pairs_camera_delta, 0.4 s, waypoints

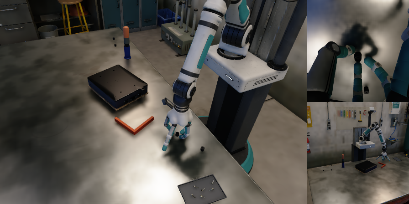R 108 138 1006, -3 76 65, 97 19 -18, 28, tips 0 -22 147, 112 -36 129, 13 17 147, -13 18 147, -112 -36 130. Base. Camera 773, 2 -76 -65

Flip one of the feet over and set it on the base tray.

position x=+0 y=+0 z=+1 rotation rx=+0.0 ry=+0.1 rz=+0.0 grip=-10 thumb thumb_x=+0 thumb_y=+6 thumb_z=+0 index index_x=+0 index_y=+0 index_z=+0 middle middle_x=-3 middle_y=-4 middle_z=+0 ring ring_x=+3 ring_y=-4 ring_z=+0 little little_x=+0 little_y=+0 little_z=+0 | base forward=+0 left=+0 turn_left=+0.0
